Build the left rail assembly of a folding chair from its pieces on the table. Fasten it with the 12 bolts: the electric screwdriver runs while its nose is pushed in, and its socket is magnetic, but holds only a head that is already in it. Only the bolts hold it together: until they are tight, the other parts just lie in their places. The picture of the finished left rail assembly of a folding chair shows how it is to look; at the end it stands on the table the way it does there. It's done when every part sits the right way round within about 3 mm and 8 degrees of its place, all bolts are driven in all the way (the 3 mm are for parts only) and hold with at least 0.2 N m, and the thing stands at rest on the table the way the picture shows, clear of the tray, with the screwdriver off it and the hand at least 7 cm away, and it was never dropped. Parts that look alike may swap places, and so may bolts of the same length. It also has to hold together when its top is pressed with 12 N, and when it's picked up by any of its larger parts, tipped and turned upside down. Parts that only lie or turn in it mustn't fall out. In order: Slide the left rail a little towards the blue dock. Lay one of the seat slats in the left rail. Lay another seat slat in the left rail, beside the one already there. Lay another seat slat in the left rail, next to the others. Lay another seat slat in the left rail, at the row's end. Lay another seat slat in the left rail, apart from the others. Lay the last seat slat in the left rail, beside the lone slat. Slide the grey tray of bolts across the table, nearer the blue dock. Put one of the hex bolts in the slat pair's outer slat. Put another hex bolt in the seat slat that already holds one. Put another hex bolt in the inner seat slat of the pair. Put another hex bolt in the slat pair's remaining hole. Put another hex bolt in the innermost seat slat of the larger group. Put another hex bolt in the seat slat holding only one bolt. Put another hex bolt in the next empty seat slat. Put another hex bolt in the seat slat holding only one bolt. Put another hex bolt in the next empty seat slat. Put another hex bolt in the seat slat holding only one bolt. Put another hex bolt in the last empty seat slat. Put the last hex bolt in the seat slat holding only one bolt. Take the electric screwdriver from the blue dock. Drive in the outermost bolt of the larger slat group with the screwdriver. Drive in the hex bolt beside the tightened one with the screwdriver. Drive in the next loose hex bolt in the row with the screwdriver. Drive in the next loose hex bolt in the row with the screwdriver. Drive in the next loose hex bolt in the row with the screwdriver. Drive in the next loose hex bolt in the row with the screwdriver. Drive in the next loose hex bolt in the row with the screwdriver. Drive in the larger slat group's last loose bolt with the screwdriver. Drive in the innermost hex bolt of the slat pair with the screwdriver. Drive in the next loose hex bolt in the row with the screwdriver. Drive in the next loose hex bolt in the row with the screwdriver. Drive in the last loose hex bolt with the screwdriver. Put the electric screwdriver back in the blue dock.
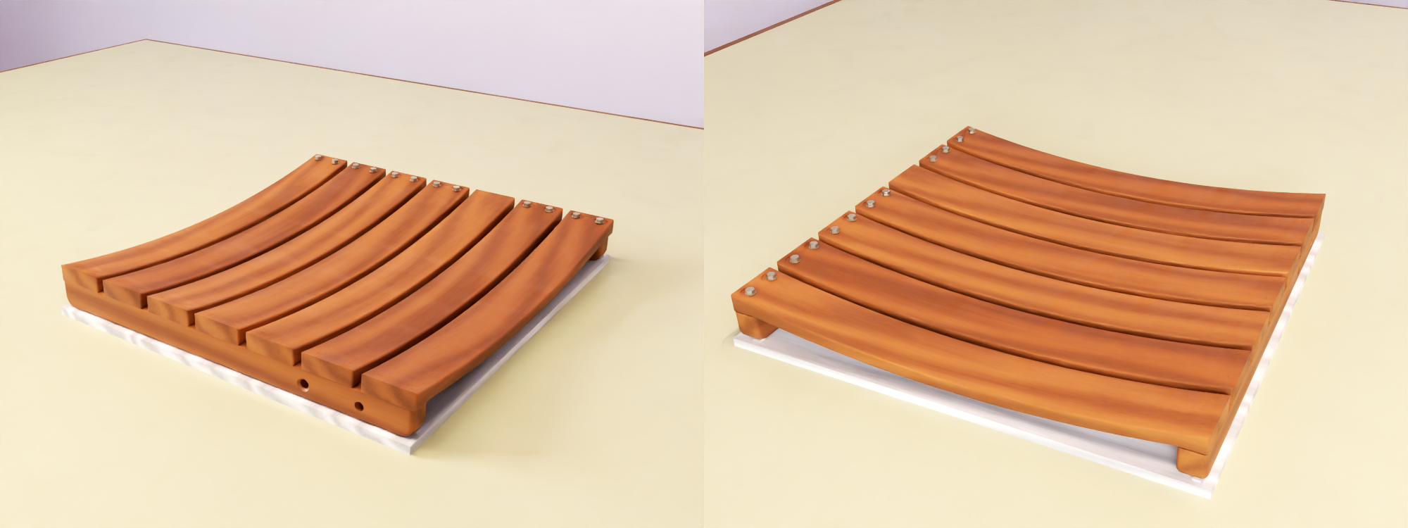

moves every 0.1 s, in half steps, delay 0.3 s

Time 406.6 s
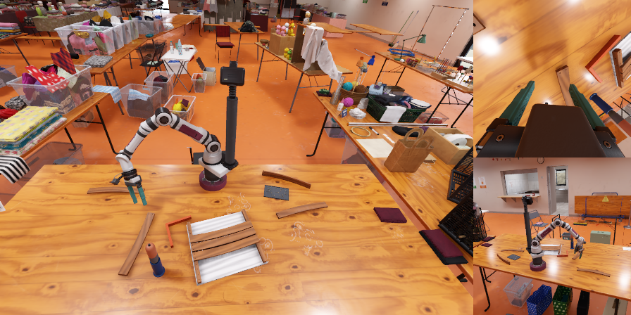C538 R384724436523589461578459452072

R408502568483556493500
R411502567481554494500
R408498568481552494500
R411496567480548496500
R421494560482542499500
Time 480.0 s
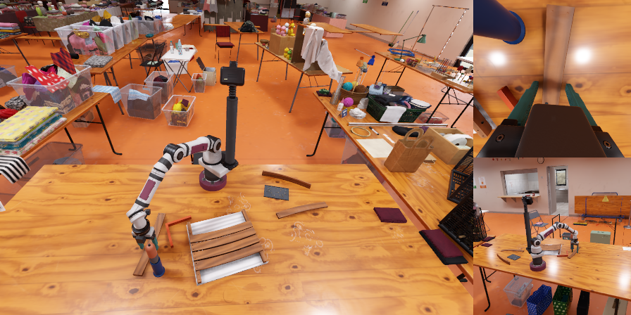C538 R410742385500600500400500507057

hold
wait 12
R500496500
R500490500
R499478502
R498466506500502500500
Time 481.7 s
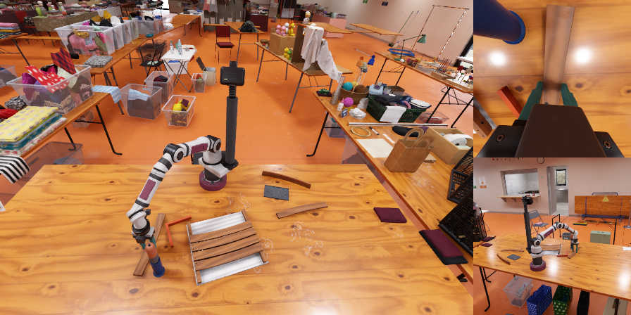C538 R410742385500600500400500507037

R492460519500504500500
R484460537500506500500
R477470562502512499500
R470482579502516499500
R464494591502518501500
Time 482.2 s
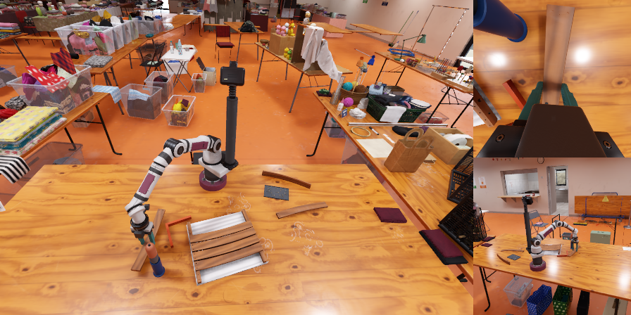C538 R408733389500600499400500509037

R461502599502518501500
R461506605502520499500
R462506603502520499500
R464510596504518501500
R470516583504514501500
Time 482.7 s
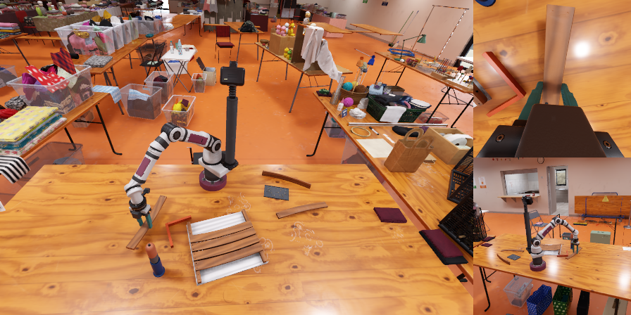C538 R400732410501600499403501523037

R477526562502512501500
R483532543502508501500
R490534524502504501500
R497530510502502501500
R499520502
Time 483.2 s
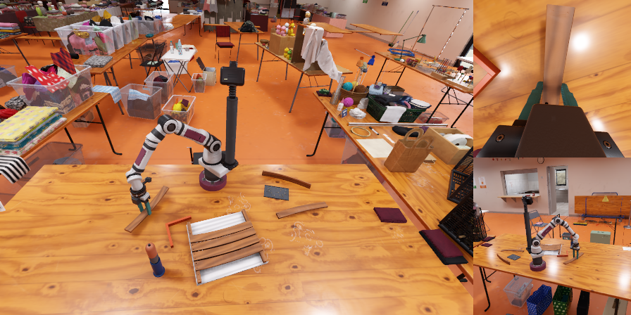C538 R393736430501600499407501536037

R500512500
hold
hold
hold
hold
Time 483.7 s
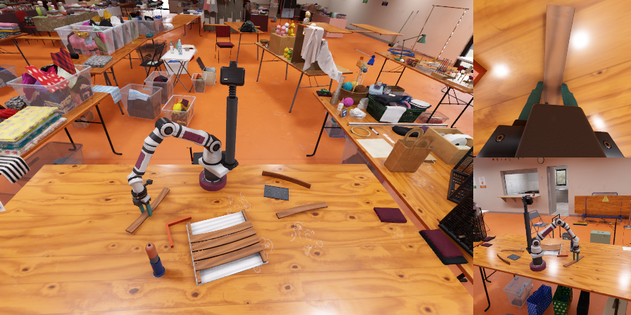C538 R392742433500600500407500537037

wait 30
R500500500500500500519
hold
hold
hold
hold
hold
R500498500
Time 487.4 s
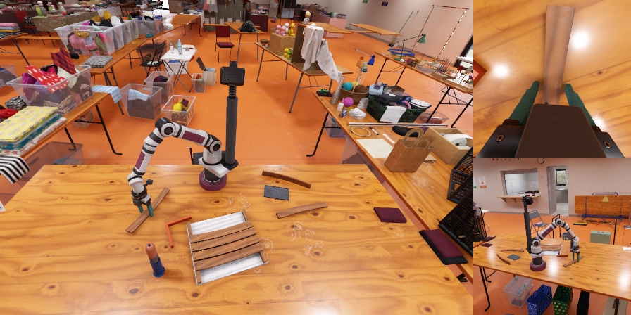C538 R392742433500600500407500537056

R500490500
R500478500500502500500
R499470502500510500500
R501466504500520500500
R504470507501534498500
R505476510502548499500
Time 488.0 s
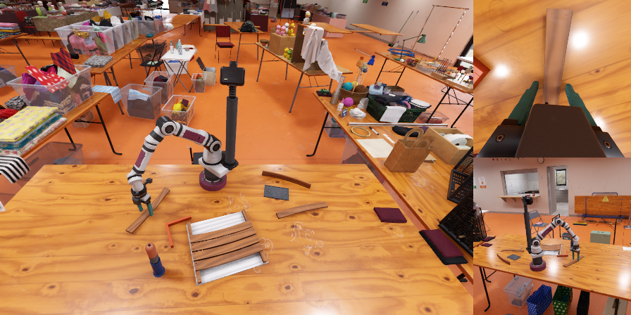C538 R392738433500600500408500540056

R507486512502560499500
R508492515502568501500
R507496517502570501500
R505496516502572499500
R505496516502572499500
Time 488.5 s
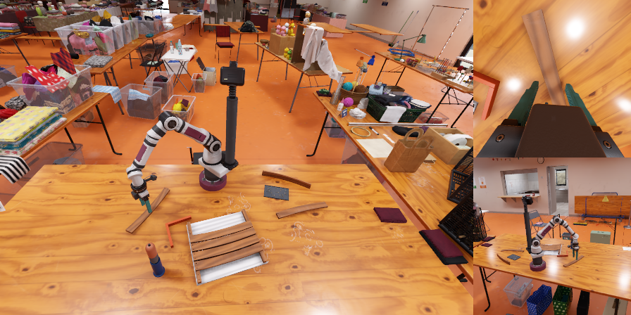C538 R393732435501600501431500572056

R507496517502572501500
R509496517502572501500
R509496517504572501500
R507496517504572501500
R505494516502570501500
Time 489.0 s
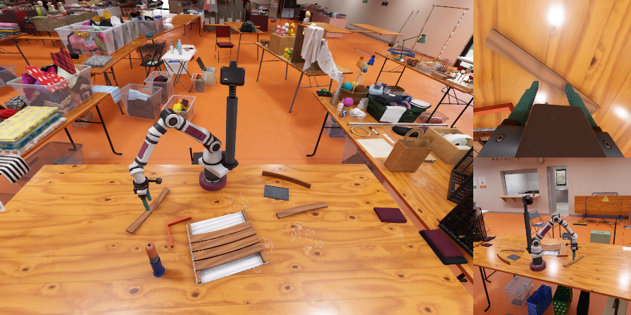C538 R395731439501600502489498599056

R505494516501572502500
R507496517503572503500
R507496517504572501500
R507496517504572501500
R507496517503570503500
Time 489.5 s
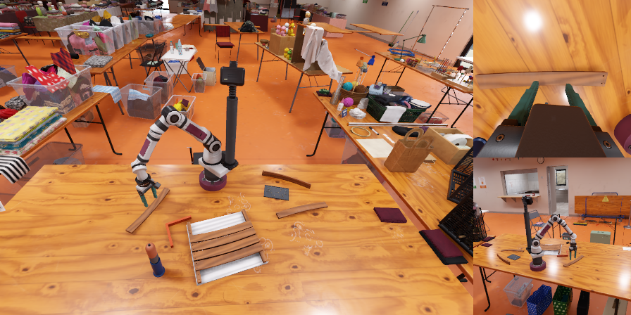C538 R397730444501600504553496585056

R507496517503570503500
R505496516503572503500
R505496516503572503500
R507496517503572503500
R507496517503568503500
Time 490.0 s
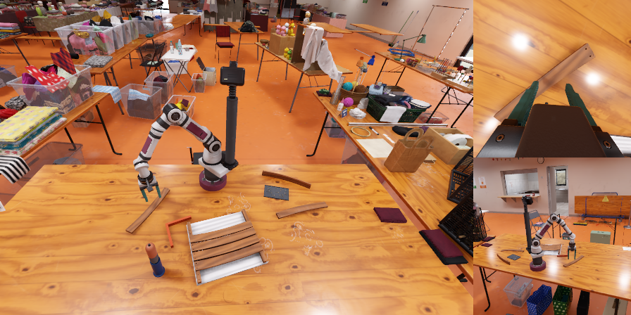C538 R399729448502600506596496529056

R506496514503560503500
R505496512501550502500
R504498507501536502500
R503500505501522502500
hold
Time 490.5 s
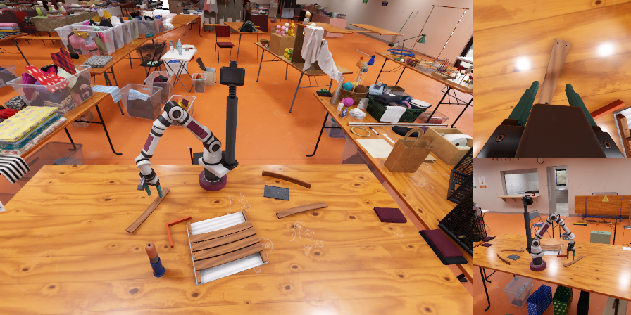C538 R400728452503600507597499476056

hold
hold
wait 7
R500506500
R500512500
R499522502
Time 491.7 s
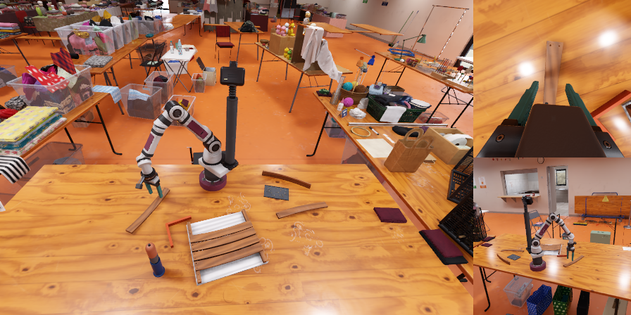C538 R400728453503600507593500462056

R499532502
R499538502
R498540501
R498536501
R499528502
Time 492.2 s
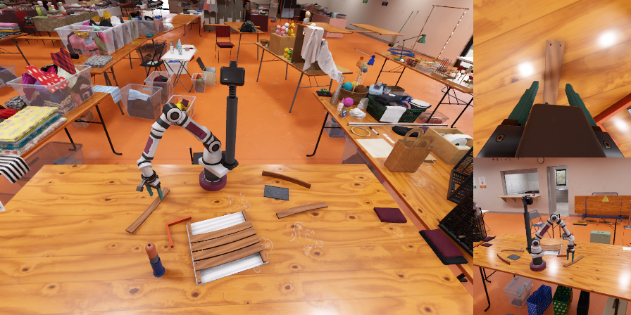C538 R400733453503600507593500462056

R500520500
R500512500
R500506500
hold
hold
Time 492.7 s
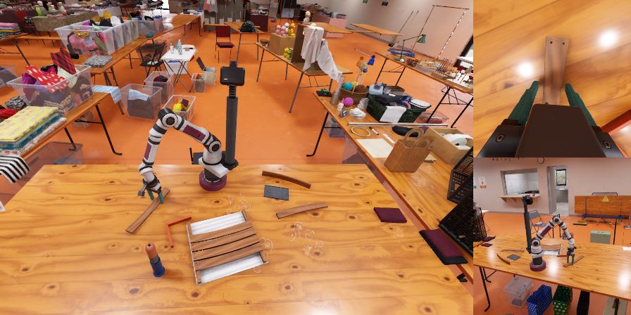C538 R400741454503600507593500462056

R500500500500500500460
R500500500500500500460
R500500500500500500460
R500500500500500500460
R500500500500500500461
hold
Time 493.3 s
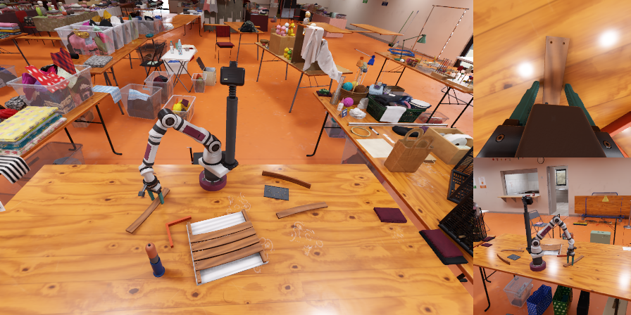C538 R400742454503600507593500462046

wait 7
R500498500
R500496500
R501488498
R501474496
R504460495500498500500
R513450485500490500500
R523446472501482498500
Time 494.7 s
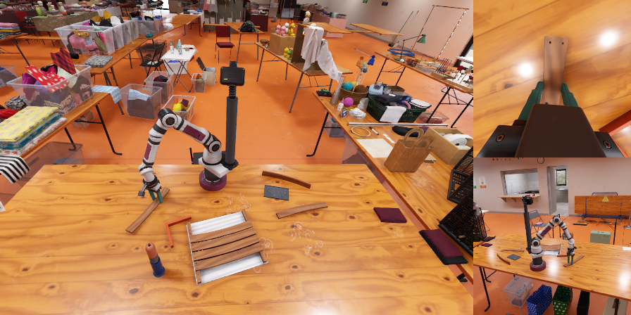C538 R400741454503600507593500462037

R539450455501472498500
R553458443501462498500
R564468434499454498500
R568478427499448498500
R574486422499446498500
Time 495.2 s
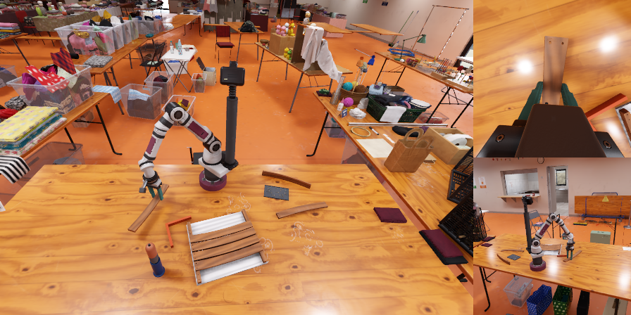C538 R406727446501600508598501478037

R575492420499448498500
R575494418499448498500
R575494418497446497500
R575496420497446497500
R572498422499446498500
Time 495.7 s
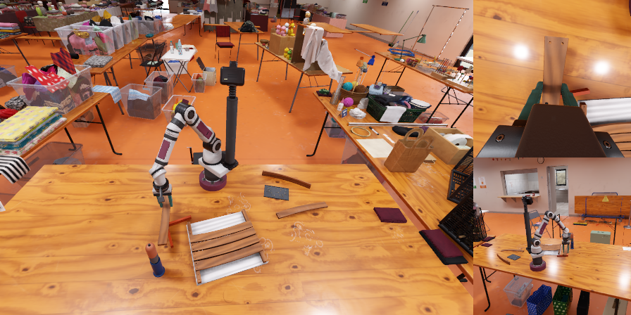C538 R423722429497600508598501520037

R573498420499446498500
R573500420499446498500
R573502420499446498500
R573502420497446497500
R573504420497446497500
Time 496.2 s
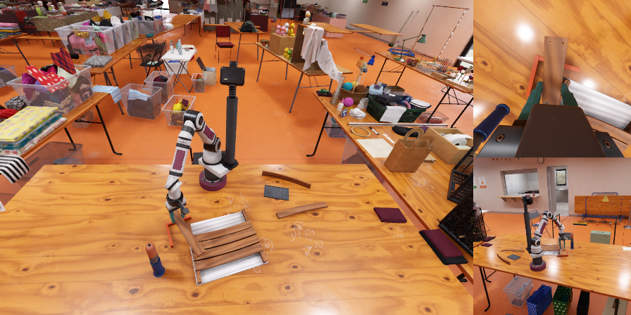C538 R442721408494600507577500564037

R573506420499446498500
R573510420499446498500
R575510420499446498500
R575512420497446497500
R575514420497446497500
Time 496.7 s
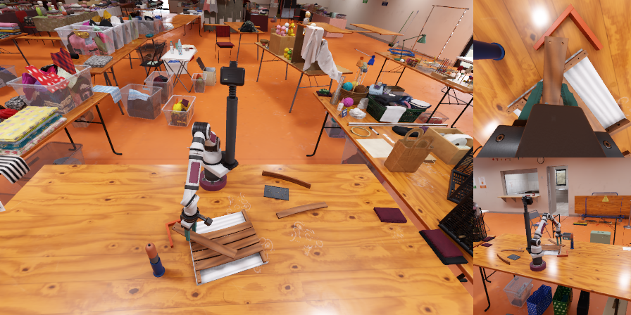C538 R461722388493600504538499592037

R575520420498446499500
R571524424498448499500
R562530433497456497500
R550532444497464497500
R538532459496474499500
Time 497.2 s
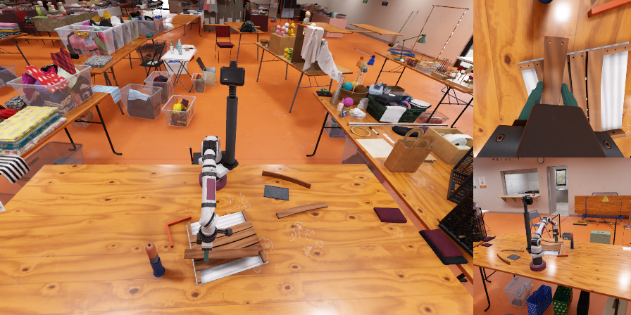C538 R480725368492600501490498600037

R523530472498482499500
R513524485
R504518493
hold
hold
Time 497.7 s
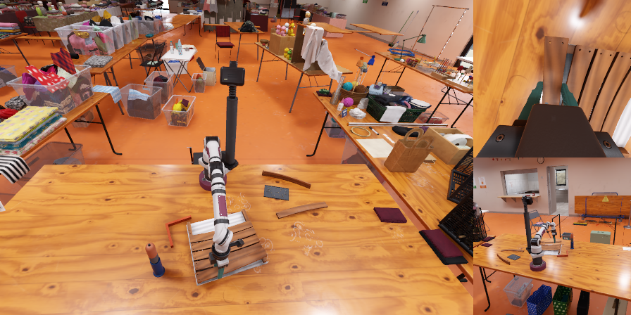C538 R492732355493600498462499593037

hold
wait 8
R500502500
R499504502
R499508502
R500512500
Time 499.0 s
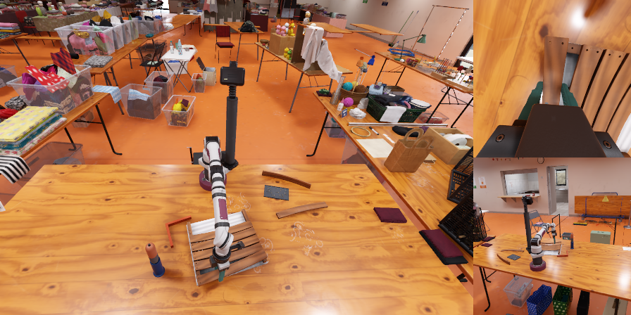C538 R492735354493600498461500592037

R500514500
R500512500
R502508501
hold
hold
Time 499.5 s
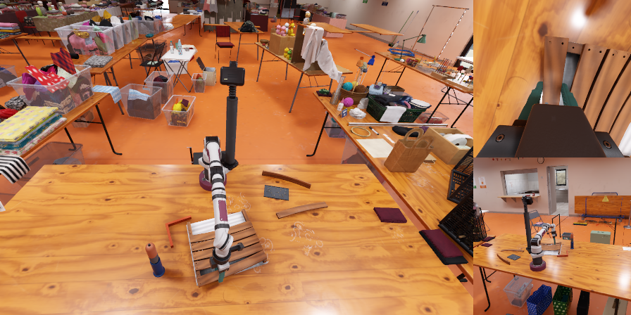C538 R492737354493600498461500592037

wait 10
R500500500
R500498500
R500498500500502500500
R501498498
R501500498
R500502500
hold
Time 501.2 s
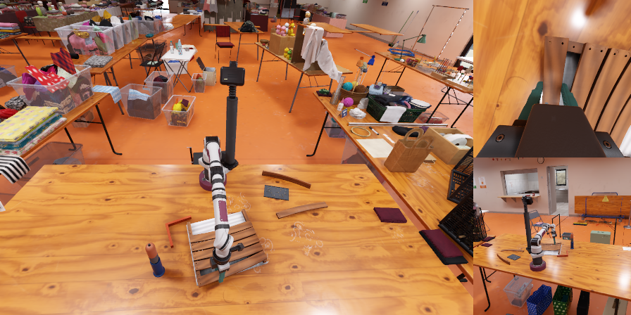C538 R492738355493600498462500592037

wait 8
R500500500500500500514
R500500500500500500513
hold
hold
hold
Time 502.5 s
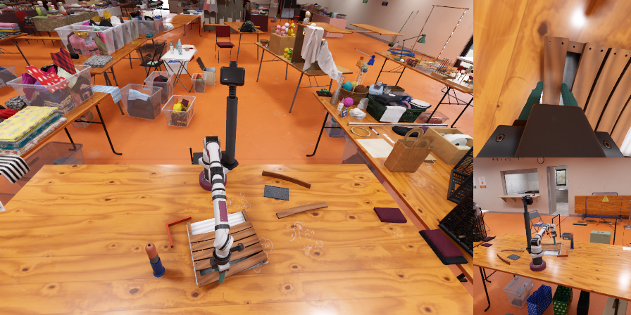C538 R492738354494600498462500593037

R500490500
R500480500
R497478491495500503500
R490482478488502507500
R477484458478502512500
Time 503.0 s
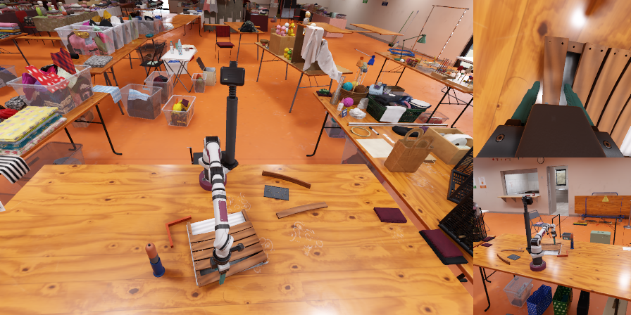C538 R492737354494600498462500593050

R467484436468502517500
R466482427463502520500
R468482427463504520500
R477492447471502514500
R485504466481500509500
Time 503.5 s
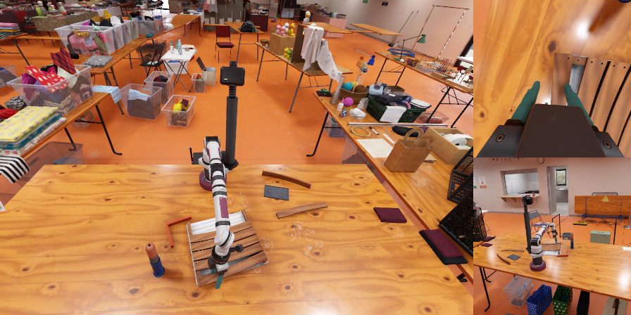C538 R487732344484597480463513592050

R492510485491502503500
R492514498
R491508510499504502500
R488502517499506502500
R489500522500508500500
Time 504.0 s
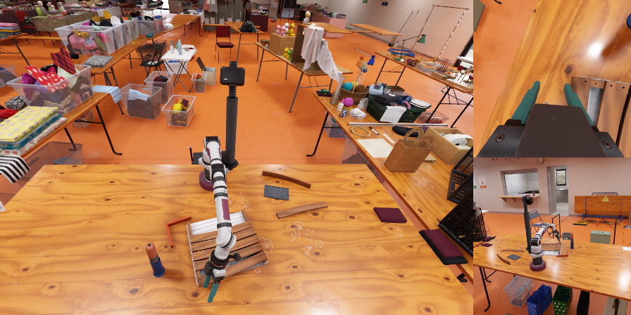C538 R483732335475590464463526589050

R490500520500508500500
R491500514500506500500
R495500509
hold
R499500502
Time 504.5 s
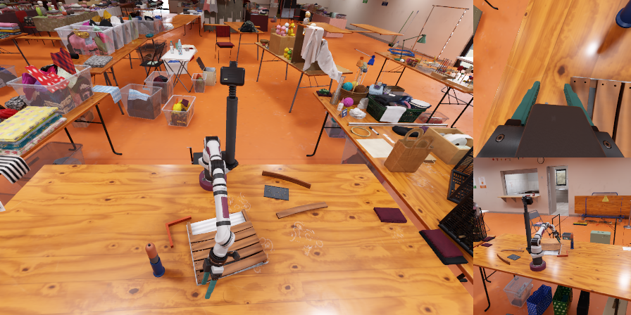C538 R480733339472589465468526591050

hold
R500500500500502500500
R500500500
hold
hold
hold
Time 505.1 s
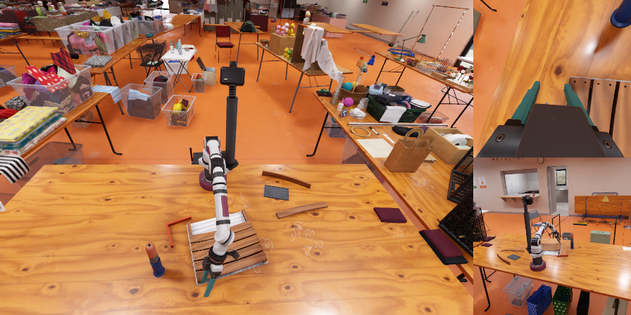C538 R479733340472589465469526591050

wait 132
R501498498
R502492499
R506482500502500499500
R513474506506498495512
R527472523509496490500
R544478541513494485500
R563486559519492479500
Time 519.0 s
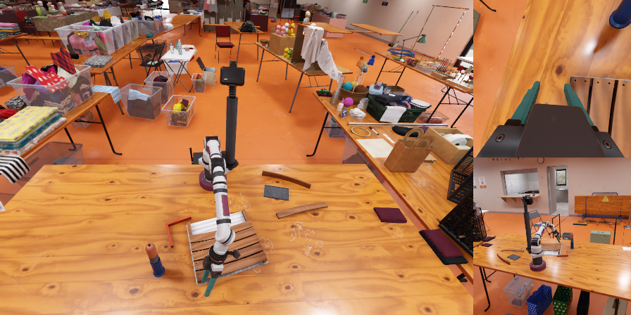C538 R480730340473590466469525592050

R578496574523490473500
R586502583526490470500
R589504586526490468500
R590504588527490466500
R590502590525492466500
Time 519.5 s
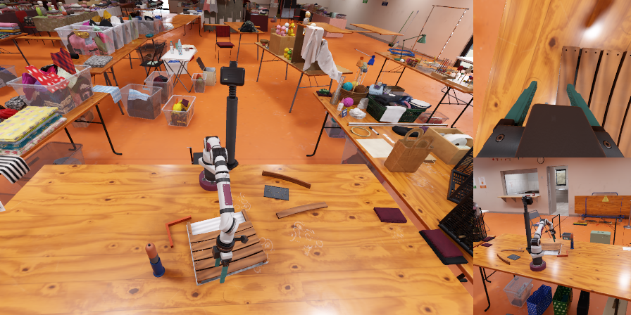C538 R495726353491597478467518593062

R590502590525492466500
R588502590525492466500
R588502590523492465500
R588500590523494465500
R588500588523494465500
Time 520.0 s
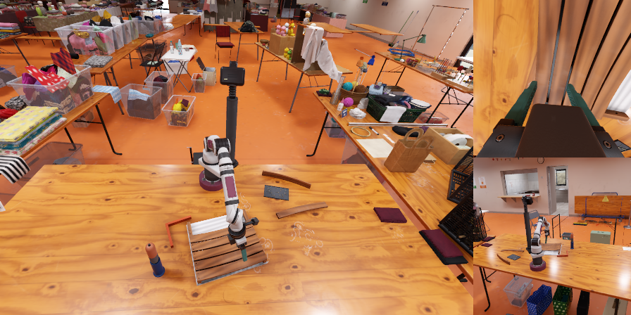C538 R518726376520598499463508593062

R589500586523496467500
R587502585520496469500
R586500583520498469500
R584498582520498469500
R581496583518498470500
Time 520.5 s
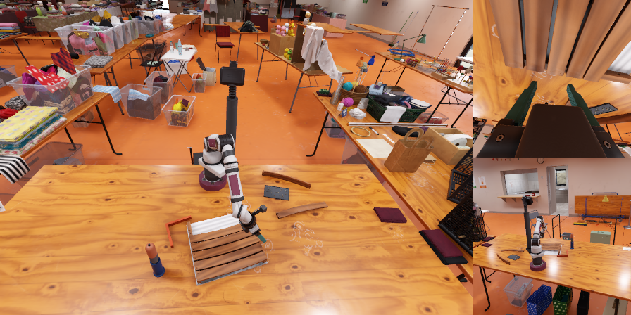C538 R541726399546587518460502592062

R581496585515498471500
R582498586514500475500
R584502582513500477500
R581502577511500476500
R573502570508498480500
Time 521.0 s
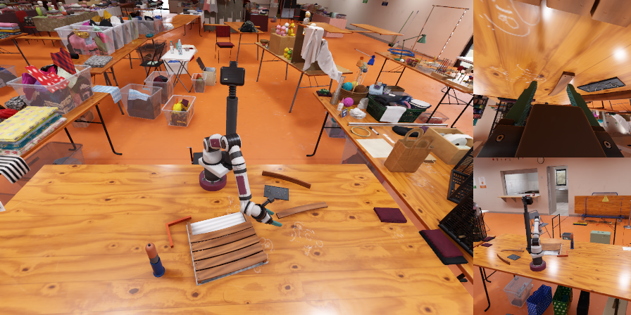C538 R563726420566569530459499591062

R560502558507498485500
R542502542505500489500
R525502527502500492500
hold
R503500503501500498500
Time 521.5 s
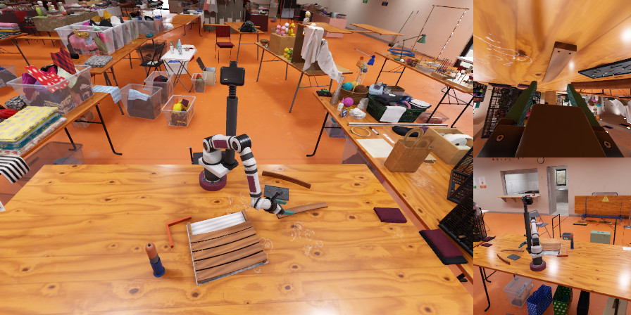C538 R581726438575555536458499591062

hold
hold
hold
hold
hold
hold
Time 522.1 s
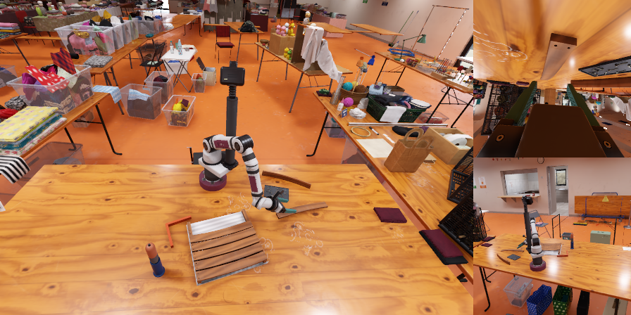C538 R583726440577553536458499591062

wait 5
R500502500
R500512500
R502526501
R504540501
R503548503
R499544502
R498534499
R498522499
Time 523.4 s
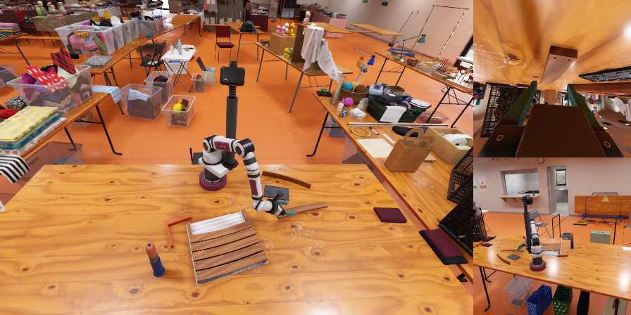C538 R584734441577552536458499591062

R500512500
R500506500
hold
hold
R500500500500500500460
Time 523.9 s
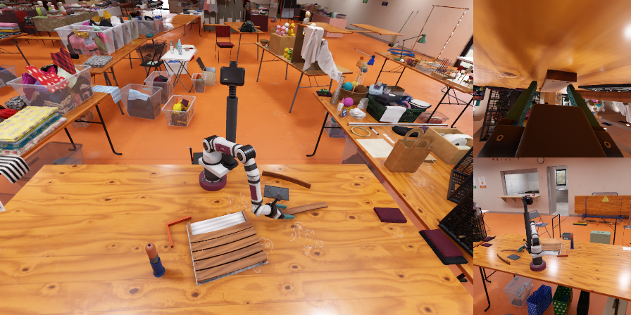C538 R584739441577552536458499591062

R500500500500500500460
R500500500500500500460
R500498500500500500460
R500500500500500500490
R500500500500502500490
R500500500500500500490
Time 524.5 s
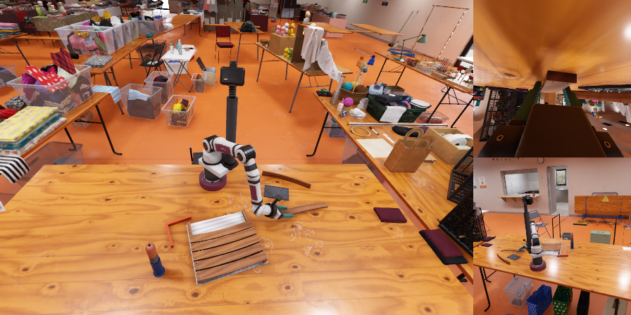C538 R584740441577552536458499591041

R500500500500500500490
hold
hold
hold
hold
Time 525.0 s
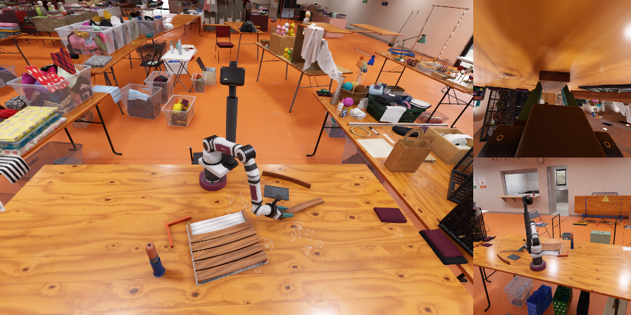C538 R584740441577553536458499591037

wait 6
R501496498
R501490498
R500476500
R499462502
R492450498
R482440490501502498500
R465442479501506498500
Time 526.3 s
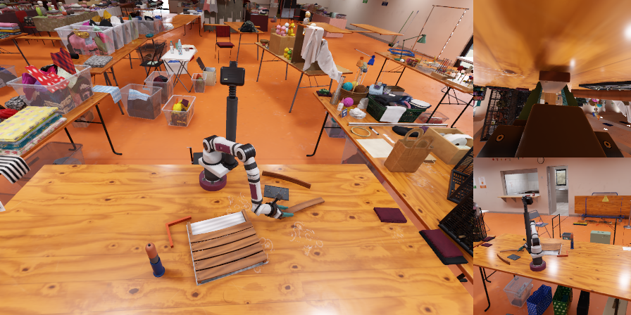C538 R584737441577553535459499591037

R449448468500512500500
R431464460502514501500
R414480453502518501500
R406488450502518501500
R404492452500518500500
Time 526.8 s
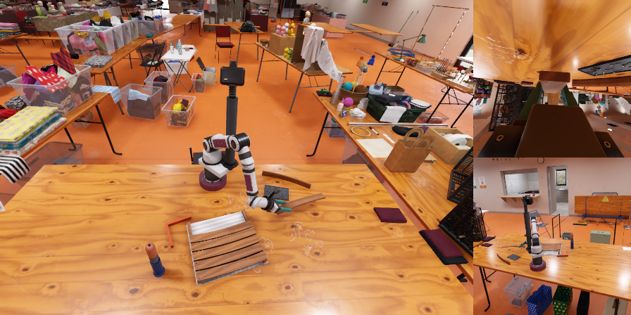C538 R577723436579553531463500593037

R401492453500520500500
R398494456500520500500
R397496460500518500500
R394496463501518502500
R392496465501518502500
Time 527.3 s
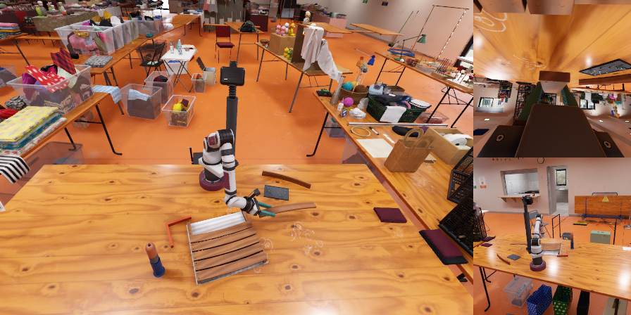C538 R553719424584552518480500598037

R390496469500518500500
R389496472500518500500
R389498474499518502500
R389500481501518502500
R391500486502518501500
